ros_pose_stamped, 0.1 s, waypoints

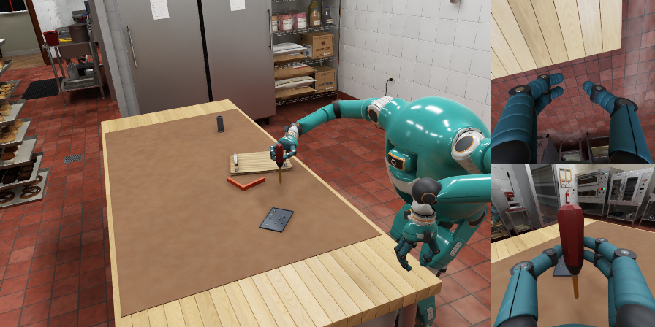R 521 -292 957, 66 74 -11, 75 -66 1, 24, tips 0 -21 145, 12 20 146, -12 21 146. L 411 399 894, 0 0 -100, -96 27 0, 29, tips 0 24 145, 12 -22 146, -12 -23 146. Base. Camera 1092 1060 1669, -26 -85 -45, -94 33 -7
right_pose: {position: {x: 0.5206, y: -0.2915, z: 0.9569}, orientation: {x: -0.679, y: -0.307, z: -0.609, w: 0.271}}
right_gripper: {position: 0.0243}
right_thumb: {thumb_x: 0.0000, thumb_y: -0.0209, thumb_z: 0.1450}
right_index: {index_x: 0.0115, index_y: 0.0204, index_z: 0.1458}
right_middle: {middle_x: -0.0115, middle_y: 0.0206, middle_z: 0.1463}
left_pose: {position: {x: 0.4107, y: 0.3986, z: 0.8940}, orientation: {x: -0.603, y: 0.798, z: -0.002, w: 0.001}}
left_gripper: {position: 0.0293}
left_thumb: {thumb_x: 0.0000, thumb_y: 0.0239, thumb_z: 0.1455}
left_index: {index_x: 0.0115, index_y: -0.0223, index_z: 0.1464}
left_middle: {middle_x: -0.0115, middle_y: -0.0227, middle_z: 0.1464}
base: {forward: 0.0000, left: 0.0000, turn_left: 0.000}

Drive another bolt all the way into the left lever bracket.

right_pose: {position: {x: 0.5230, y: -0.3305, z: 0.9546}, orientation: {x: -0.682, y: -0.248, z: -0.645, w: 0.240}}
right_gripper: {position: 0.0096}
right_thumb: {thumb_x: 0.0000, thumb_y: 0.0011, thumb_z: 0.1353}
right_index: {index_x: 0.0115, index_y: 0.0027, index_z: 0.1390}
right_middle: {middle_x: -0.0115, middle_y: 0.0035, middle_z: 0.1402}
left_pose: {position: {x: 0.4104, y: 0.3992, z: 0.8934}, orientation: {x: -0.604, y: 0.797, z: -0.002, w: 0.000}}
left_gripper: {position: 0.0300}
left_thumb: {thumb_x: 0.0000, thumb_y: 0.0238, thumb_z: 0.1455}
left_index: {index_x: 0.0115, index_y: -0.0232, index_z: 0.1463}
left_middle: {middle_x: -0.0115, middle_y: -0.0228, middle_z: 0.1464}
base: {forward: 0.0000, left: 0.0002, turn_left: 0.000}
